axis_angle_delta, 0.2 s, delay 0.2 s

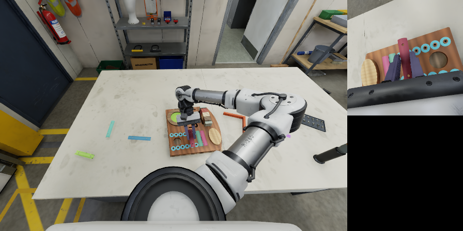R 562 -90 80, -60 -19 -78, -9 98 -17, 21. Base. Head 0 52. Camera 245 0 661, 62 0 -79, 0 -100 0

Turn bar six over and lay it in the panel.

position: 1.3 -2.9 -2.5; rotation: -0.89 -0.45 0.00 1.1; gripper: 1.5
base: 0.0 0.0 0.0
head: -0.1 0.0
